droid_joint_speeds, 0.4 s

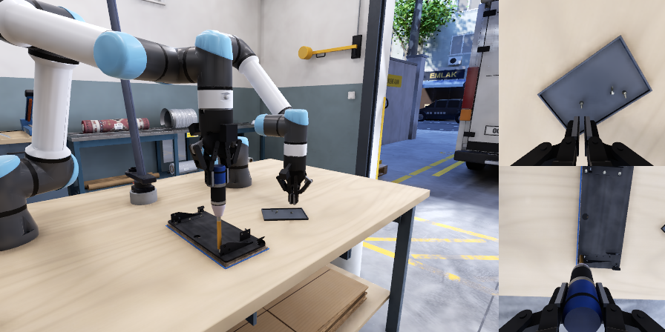R joints 26 18 89 106 89 23, 546 -35 217, -1 1 -100, -4 100 1, 35. L joints -7 5 132 137 90 99, 474 335 59, 0 0 -100, -96 -28 0, 6. Camera 1067 -408 379, -72 66 -22, 67 74 0

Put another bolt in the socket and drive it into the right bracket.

[0.00, 0.00, 0.00, 0.00, 0.00, 0.00, 0.70, -0.01, 0.06, 0.02, 0.07, 0.00, 0.04, 0.91]
